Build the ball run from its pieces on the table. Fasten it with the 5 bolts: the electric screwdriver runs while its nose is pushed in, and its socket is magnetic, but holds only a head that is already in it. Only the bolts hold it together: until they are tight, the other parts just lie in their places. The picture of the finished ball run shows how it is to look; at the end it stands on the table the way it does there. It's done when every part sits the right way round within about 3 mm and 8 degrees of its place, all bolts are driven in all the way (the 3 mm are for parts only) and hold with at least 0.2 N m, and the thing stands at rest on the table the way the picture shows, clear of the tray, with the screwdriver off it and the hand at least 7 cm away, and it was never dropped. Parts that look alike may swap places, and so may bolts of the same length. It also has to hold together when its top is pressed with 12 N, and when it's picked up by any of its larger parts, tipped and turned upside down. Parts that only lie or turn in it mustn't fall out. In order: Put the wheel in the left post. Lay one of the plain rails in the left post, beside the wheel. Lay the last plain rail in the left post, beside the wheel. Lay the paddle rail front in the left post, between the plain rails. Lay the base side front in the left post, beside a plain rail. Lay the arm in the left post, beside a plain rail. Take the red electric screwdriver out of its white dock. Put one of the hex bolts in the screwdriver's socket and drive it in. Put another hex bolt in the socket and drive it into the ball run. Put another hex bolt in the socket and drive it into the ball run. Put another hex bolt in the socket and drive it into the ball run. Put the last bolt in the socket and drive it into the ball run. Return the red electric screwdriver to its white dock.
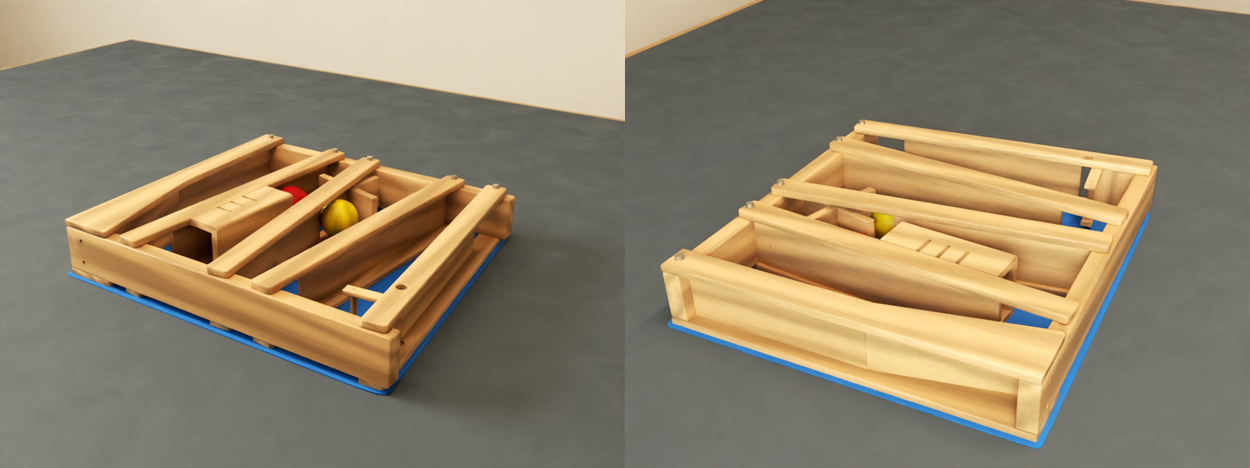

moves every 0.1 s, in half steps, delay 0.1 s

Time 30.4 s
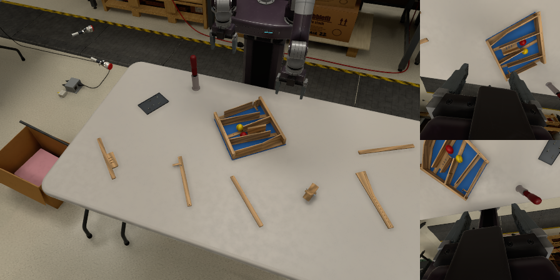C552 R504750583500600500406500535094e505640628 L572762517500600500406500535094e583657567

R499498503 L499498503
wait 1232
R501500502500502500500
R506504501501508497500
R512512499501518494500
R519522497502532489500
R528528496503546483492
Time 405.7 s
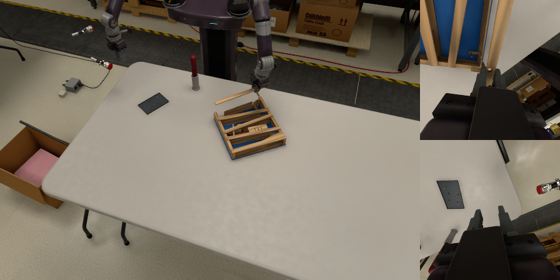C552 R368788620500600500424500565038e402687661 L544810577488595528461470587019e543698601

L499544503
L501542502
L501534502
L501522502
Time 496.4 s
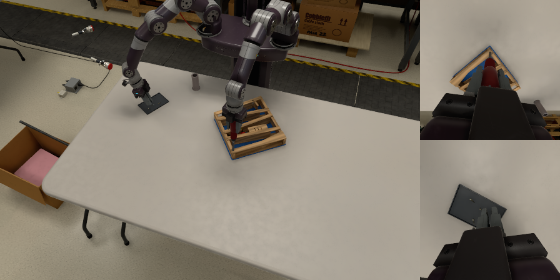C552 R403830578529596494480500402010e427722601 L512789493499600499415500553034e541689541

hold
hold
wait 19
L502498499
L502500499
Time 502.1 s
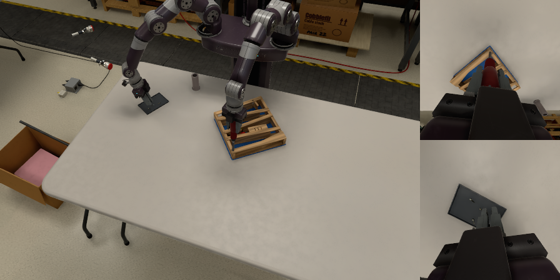C552 R403830578529596494480500402010e427722601 L512789493499600499415500553034e541689541

hold
hold
hold
hold
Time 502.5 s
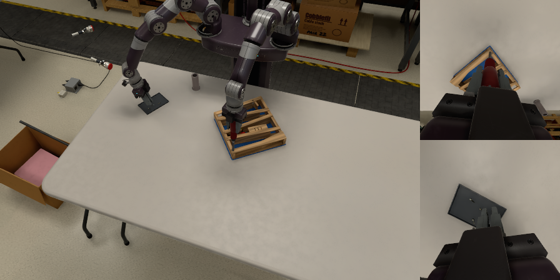C552 R403830578529596494480500402010e427722601 L512789493499600499415500553034e541689541

hold
hold
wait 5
L502498499
L502500499
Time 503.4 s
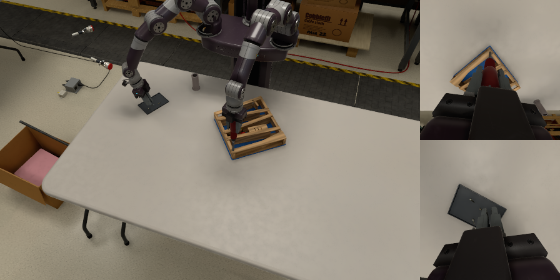C552 R403830578529596494480500402010e427722601 L512789493499600499415500553034e541689541

L502504499
hold
L503504501
hold
hold
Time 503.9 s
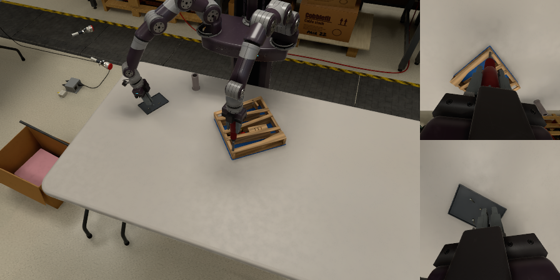C552 R403830578529596494480500402010e427722601 L512789493499600499415500553034e541689541

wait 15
L502504499
L502506499
L503508501
L503510501
hold
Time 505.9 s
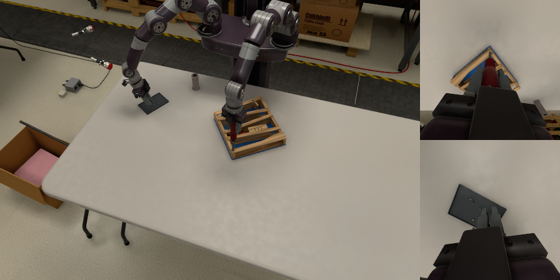C552 R403830578529596494480500402010e427722601 L512789493499600499415500553034e541690541

L502510499
hold
L503510501
hold
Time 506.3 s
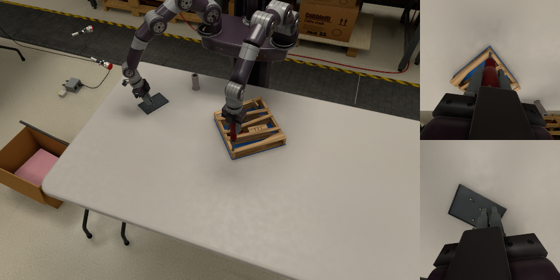C552 R403830578529596494480500402010e427722601 L512790493499600499415500553034e541690540

L503512501
hold
hold
hold
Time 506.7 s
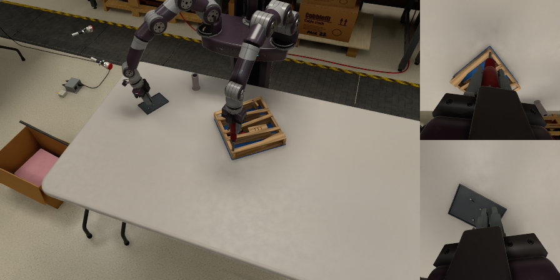C552 R403830578529596494480500402010e427722601 L512790493499600499415500553034e541690540

hold
hold
L503512501
hold
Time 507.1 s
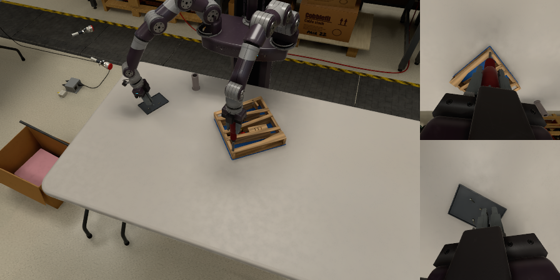C552 R403830578529596494480500402010e427722601 L512790493499600499415500553034e541690540

hold
hold
hold
L503512501
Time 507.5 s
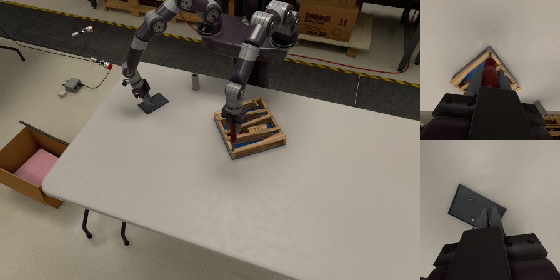C552 R403830578529596494480500402010e427722601 L512790493499600499415500553034e541691540

hold
hold
hold
hold
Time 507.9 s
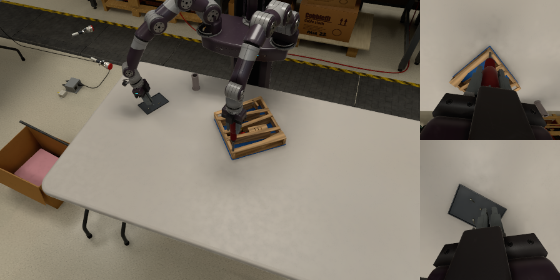C552 R403830578529596494480500402010e427722601 L512790493499600499415500553034e541691540

hold
L503512501
hold
hold
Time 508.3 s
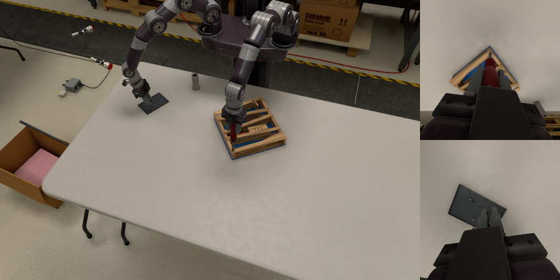C552 R403830578529596494480500402010e427722601 L512790493499600499415500552034e541691540

hold
hold
hold
hold
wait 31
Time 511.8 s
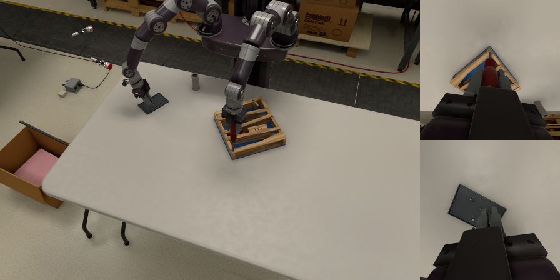C552 R403830578529596494480500402010e427722601 L512790493499600499415500553034e541691540

hold
hold
hold
hold
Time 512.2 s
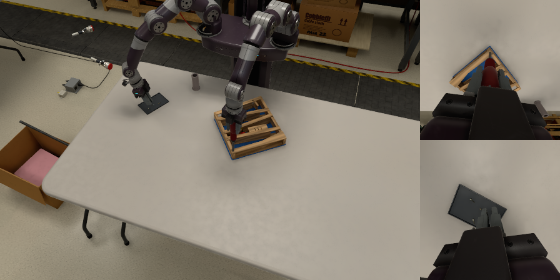C552 R403830578529596494480500402010e427722601 L512790493499600499415500553034e541691540

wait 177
R502502499
R502508499500498500500 L503510501
R503518498 L503506501
R503528498500496500500 L503500501
R504534499498494501500 L503496501
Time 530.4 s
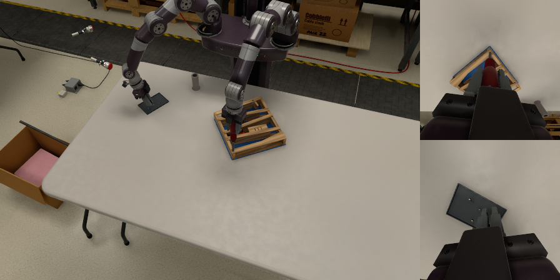C552 R403833578529596495481500402010e426726600 L512790493499600499415500553034e541690540

R502532499 L503494501
R503524501 L503490501
R503512501 L503484501
L503472501
